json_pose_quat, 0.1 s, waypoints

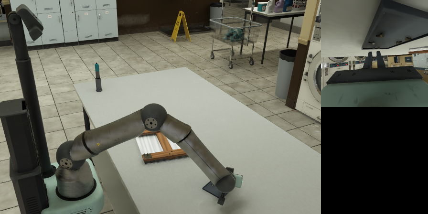R 673 -192 31, 59 61 -53, -72 70 0, 13. Base. Camera -37 -1059 919, 35 82 -45, 92 -39 0
{"arm": {"position": [0.673, -0.192, 0.031], "rotation": [0.447, -0.341, 0.805, 0.187], "gripper": 0.013}, "base": [0.000, 0.000, 0.000]}

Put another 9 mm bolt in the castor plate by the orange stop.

{"arm": {"position": [0.671, -0.194, 0.026], "rotation": [0.448, -0.336, 0.808, 0.184]}}
